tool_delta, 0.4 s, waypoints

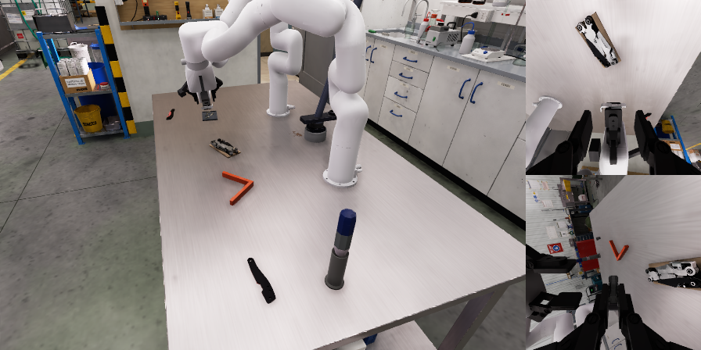R -233 452 1197, 24 41 -88, -1 91 42, 11. L -223 400 1129, 0 91 40, -97 9 -22, 55. Camera 645, 0 56 83, 100 0 0

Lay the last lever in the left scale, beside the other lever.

R499500503501500501489 L500498529501498492504
